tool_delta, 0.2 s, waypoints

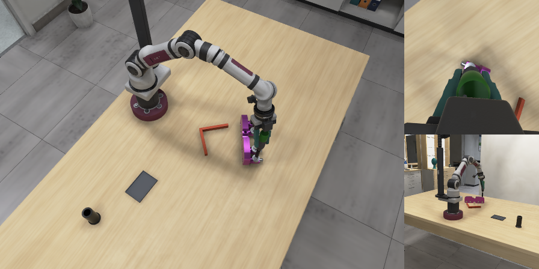R 222 983 529, 9 96 -25, -94 0 -33, 32. Camera 1158, 0 87 50, 100 0 0

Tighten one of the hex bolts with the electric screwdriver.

R499500503500500500468
